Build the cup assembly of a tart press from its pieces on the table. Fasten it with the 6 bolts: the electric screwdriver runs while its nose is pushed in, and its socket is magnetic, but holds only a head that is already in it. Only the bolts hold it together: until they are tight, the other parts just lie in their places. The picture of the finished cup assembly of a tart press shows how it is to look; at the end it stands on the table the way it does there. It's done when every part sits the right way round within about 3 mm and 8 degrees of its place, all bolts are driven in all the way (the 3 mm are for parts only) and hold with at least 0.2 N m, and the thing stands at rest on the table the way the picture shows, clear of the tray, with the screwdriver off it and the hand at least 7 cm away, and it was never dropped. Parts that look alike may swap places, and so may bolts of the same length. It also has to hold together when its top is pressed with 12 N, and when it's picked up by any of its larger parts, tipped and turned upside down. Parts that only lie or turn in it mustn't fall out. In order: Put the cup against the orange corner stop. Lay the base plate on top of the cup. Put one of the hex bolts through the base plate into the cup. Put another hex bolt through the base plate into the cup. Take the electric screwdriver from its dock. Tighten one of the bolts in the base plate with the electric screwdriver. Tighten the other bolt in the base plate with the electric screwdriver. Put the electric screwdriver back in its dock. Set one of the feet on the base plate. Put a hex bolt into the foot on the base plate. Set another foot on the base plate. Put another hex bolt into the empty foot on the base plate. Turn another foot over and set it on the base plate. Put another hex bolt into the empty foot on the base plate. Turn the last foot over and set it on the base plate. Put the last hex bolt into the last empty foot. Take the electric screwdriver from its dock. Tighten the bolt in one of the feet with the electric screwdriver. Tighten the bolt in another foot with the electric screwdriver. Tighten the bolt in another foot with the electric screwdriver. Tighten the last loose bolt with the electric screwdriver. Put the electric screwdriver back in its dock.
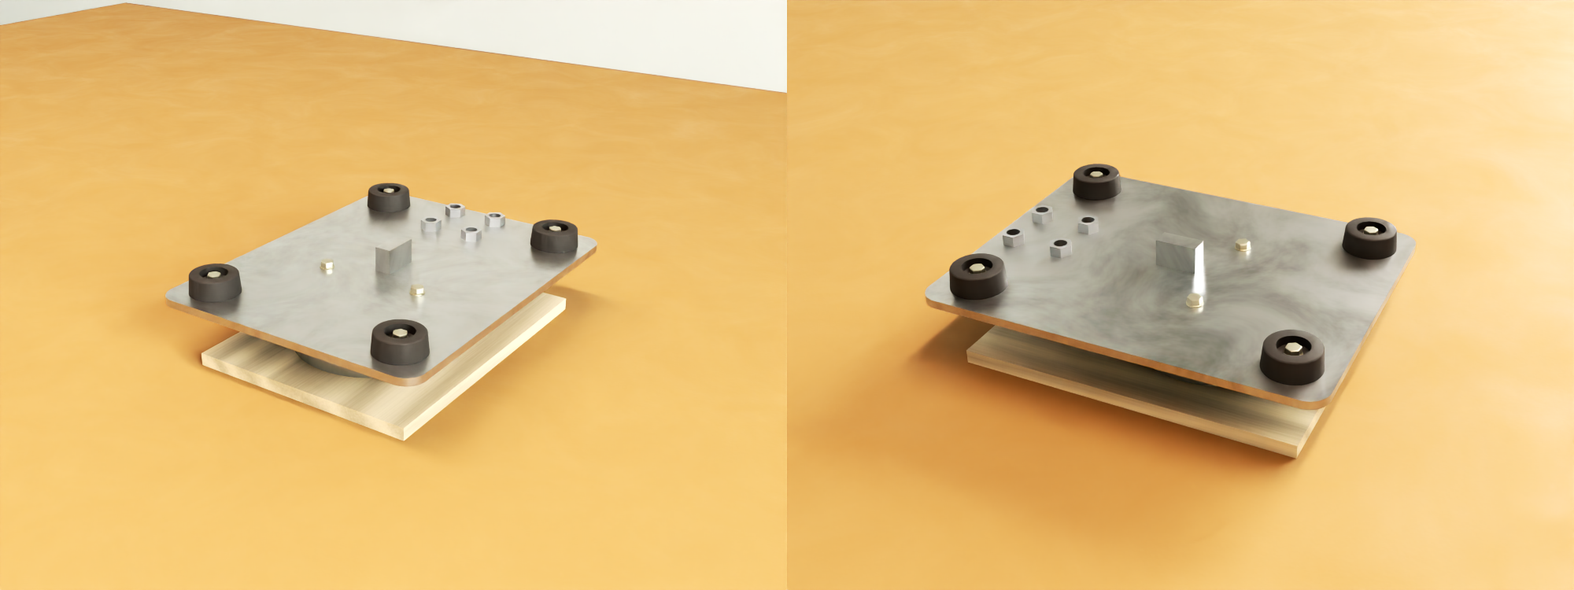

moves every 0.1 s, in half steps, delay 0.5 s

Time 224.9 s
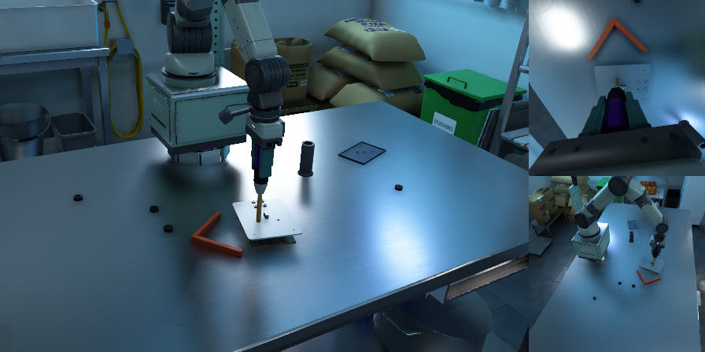C528 R507646530500600500458500591032e473531577

hold
hold
hold
hold
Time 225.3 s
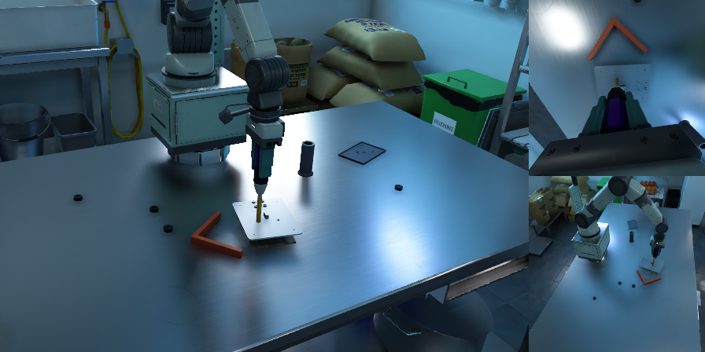C528 R507646530500600500458500591032e473530577

hold
hold
R500508500
hold
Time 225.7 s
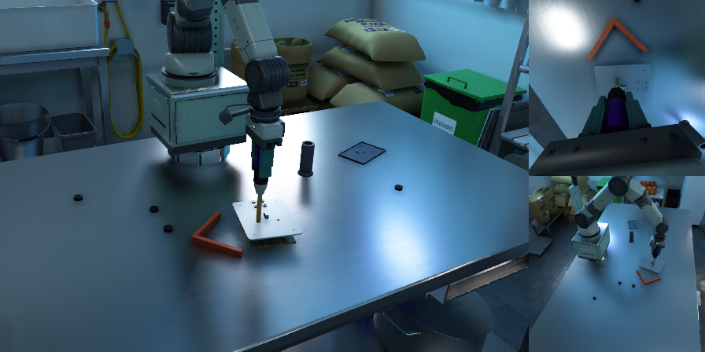C528 R507646530500600500458500591032e473531577

hold
hold
hold
R500508502
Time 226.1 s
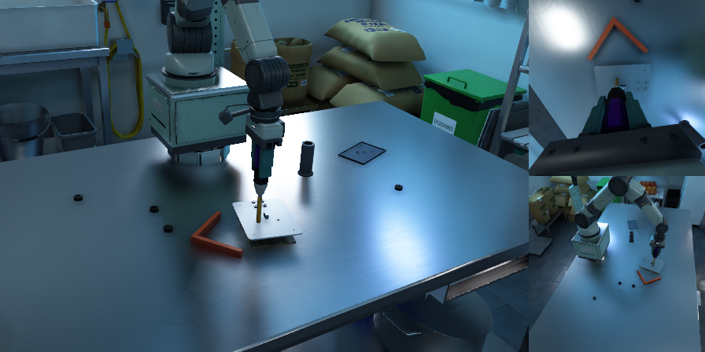C528 R507646530500600500458500591032e473531577

hold
hold
hold
hold
hold
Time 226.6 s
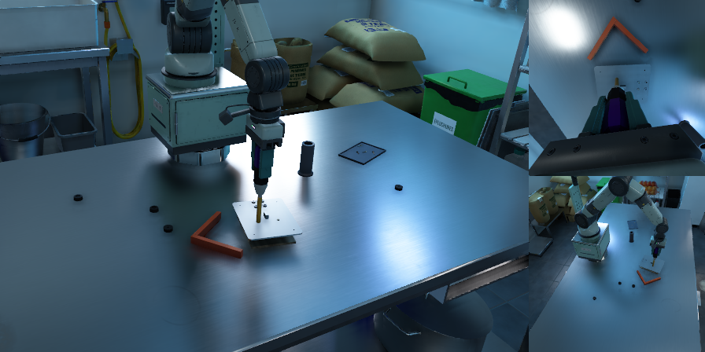C528 R507647530500600500458500591032e473531577

hold
hold
Re477510483
hold
